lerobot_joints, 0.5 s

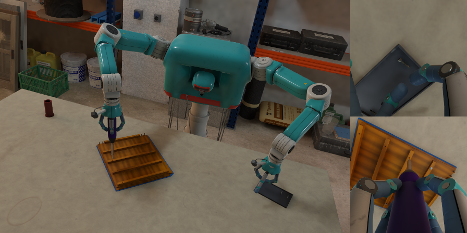R joints 103 59 -109 79 -64 70 11, 546 -318 197, 0 2 -100, -94 -34 -1, 29, tips 0 -21 122, 21 0 122, 0 22 122, -21 0 122. L joints 74 67 -92 89 -80 62 -78, 479 350 51, -4 -11 -99, -36 -93 12, 8, tips 0 11 111, 96 0 109, 0 -11 111, -96 0 109. Torso joints 422. Base. Camera 1486 69 915, -84 -12 -53, -21 97 12
{"right_j1.pos": 102.7, "right_j2.pos": 59.4, "right_j3.pos": -109.1, "right_j4.pos": 79.0, "right_j5.pos": -64.0, "right_j6.pos": 70.2, "right_j7.pos": 11.1, "right_grip.pos": 23, "right_thumb_x.pos": 0.0, "right_thumb_y.pos": -20.6, "right_thumb_z.pos": 122.5, "right_index_x.pos": 21.0, "right_index_y.pos": 0.0, "right_index_z.pos": 122.4, "right_middle_x.pos": 0.0, "right_middle_y.pos": 21.8, "right_middle_z.pos": 121.9, "right_ring_x.pos": -21.1, "right_ring_y.pos": 0.0, "right_ring_z.pos": 122.3, "left_j1.pos": 74.3, "left_j2.pos": 66.6, "left_j3.pos": -92.3, "left_j4.pos": 89.0, "left_j5.pos": -79.9, "left_j6.pos": 61.8, "left_j7.pos": -77.6, "left_grip.pos": 7, "left_thumb_x.pos": 0.0, "left_thumb_y.pos": 10.8, "left_thumb_z.pos": 111.4, "left_index_x.pos": 96.2, "left_index_y.pos": 0.0, "left_index_z.pos": 108.6, "left_middle_x.pos": 0.0, "left_middle_y.pos": -11.1, "left_middle_z.pos": 111.3, "left_ring_x.pos": -95.6, "left_ring_y.pos": 0.0, "left_ring_z.pos": 108.7, "t1.pos": 422.4, "forward.pos": 0.0, "left.pos": 0.0, "turn_left.pos": 0.0}

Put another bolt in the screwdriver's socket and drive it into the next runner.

{"right_j1.pos": 102.8, "right_j2.pos": 59.4, "right_j3.pos": -109.1, "right_j4.pos": 79.1, "right_j5.pos": -64.0, "right_j6.pos": 70.4, "right_j7.pos": 11.1, "right_grip.pos": 11, "right_thumb_x.pos": 1.0, "right_thumb_y.pos": 2.3, "right_thumb_z.pos": 109.1, "right_index_x.pos": -14.0, "right_index_y.pos": 0.0, "right_index_z.pos": 97.4, "right_middle_x.pos": 7.0, "right_middle_y.pos": -11.2, "right_middle_z.pos": 100.4, "right_ring_x.pos": 8.0, "right_ring_y.pos": 1.0, "right_ring_z.pos": 104.2, "left_j1.pos": 72.8, "left_j2.pos": 65.3, "left_j3.pos": -92.6, "left_j4.pos": 87.4, "left_j5.pos": -80.7, "left_j6.pos": 60.5, "left_j7.pos": -77.9, "left_grip.pos": 7, "left_thumb_x.pos": 0.0, "left_thumb_y.pos": 11.7, "left_thumb_z.pos": 111.8, "left_index_x.pos": 96.2, "left_index_y.pos": 0.0, "left_index_z.pos": 108.8, "left_middle_x.pos": 0.0, "left_middle_y.pos": -11.3, "left_middle_z.pos": 111.4, "left_ring_x.pos": -95.9, "left_ring_y.pos": 0.0, "left_ring_z.pos": 108.4, "t1.pos": 422.5, "forward.pos": 0.2, "left.pos": 0.0, "turn_left.pos": 0.0}
